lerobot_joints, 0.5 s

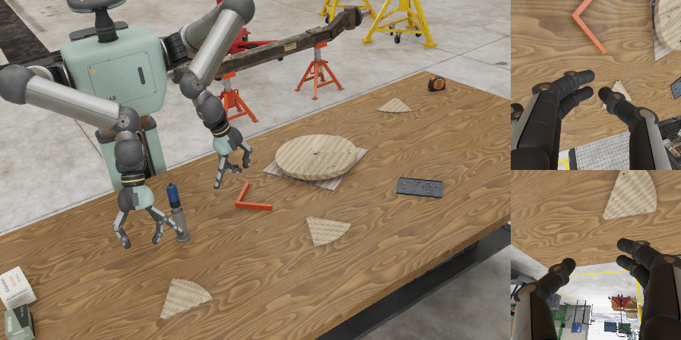R joints 115 14 -126 89 -65 -1 83, 668 -145 980, 39 -19 -90, 21 97 -11, 53, tips 0 -36 145, 23 35 147, 0 35 147, -23 102 129. L joints 125 21 -132 110 -72 19 77, 499 226 980, -1 30 -95, 0 95 30, 6, tips 0 12 145, 23 -11 146, 0 -11 146, -23 -100 131. Torso joints 728. Base. Camera 1739 -252 1801, -78 33 -53, 45 89 -11
{"right_j1.pos": 115.0, "right_j2.pos": 14.3, "right_j3.pos": -125.8, "right_j4.pos": 88.7, "right_j5.pos": -65.2, "right_j6.pos": -1.2, "right_j7.pos": 83.0, "right_grip.pos": 42, "right_thumb_x.pos": 0.0, "right_thumb_y.pos": -36.1, "right_thumb_z.pos": 145.0, "right_index_x.pos": 23.0, "right_index_y.pos": 35.0, "right_index_z.pos": 146.7, "right_middle_x.pos": 0.0, "right_middle_y.pos": 34.7, "right_middle_z.pos": 146.8, "right_ring_x.pos": -23.0, "right_ring_y.pos": 102.3, "right_ring_z.pos": 129.0, "left_j1.pos": 124.8, "left_j2.pos": 21.4, "left_j3.pos": -132.0, "left_j4.pos": 109.5, "left_j5.pos": -72.2, "left_j6.pos": 18.6, "left_j7.pos": 76.6, "left_grip.pos": 5, "left_thumb_x.pos": 0.0, "left_thumb_y.pos": 12.5, "left_thumb_z.pos": 144.8, "left_index_x.pos": 23.0, "left_index_y.pos": -10.8, "left_index_z.pos": 146.3, "left_middle_x.pos": 0.0, "left_middle_y.pos": -10.9, "left_middle_z.pos": 146.3, "left_ring_x.pos": -23.0, "left_ring_y.pos": -100.2, "left_ring_z.pos": 131.3, "t1.pos": 728.2, "forward.pos": 0.0, "left.pos": 0.0, "turn_left.pos": 0.0}

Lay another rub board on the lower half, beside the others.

{"right_j1.pos": 104.1, "right_j2.pos": 14.8, "right_j3.pos": -125.9, "right_j4.pos": 81.0, "right_j5.pos": -47.4, "right_j6.pos": -21.3, "right_j7.pos": 84.7, "right_grip.pos": 44, "right_thumb_x.pos": 0.0, "right_thumb_y.pos": -37.6, "right_thumb_z.pos": 145.0, "right_index_x.pos": 23.0, "right_index_y.pos": 35.6, "right_index_z.pos": 146.7, "right_middle_x.pos": 0.0, "right_middle_y.pos": 35.6, "right_middle_z.pos": 146.8, "right_ring_x.pos": -23.0, "right_ring_y.pos": 102.3, "right_ring_z.pos": 128.9, "left_j1.pos": 119.9, "left_j2.pos": 24.2, "left_j3.pos": -136.0, "left_j4.pos": 115.2, "left_j5.pos": -68.3, "left_j6.pos": 9.3, "left_j7.pos": 80.0, "left_grip.pos": 5, "left_thumb_x.pos": 0.0, "left_thumb_y.pos": 12.9, "left_thumb_z.pos": 144.4, "left_index_x.pos": 23.0, "left_index_y.pos": -10.9, "left_index_z.pos": 146.2, "left_middle_x.pos": 0.0, "left_middle_y.pos": -11.0, "left_middle_z.pos": 146.2, "left_ring_x.pos": -23.0, "left_ring_y.pos": -102.4, "left_ring_z.pos": 129.3, "t1.pos": 729.7, "forward.pos": 0.0, "left.pos": 0.0, "turn_left.pos": 0.0}
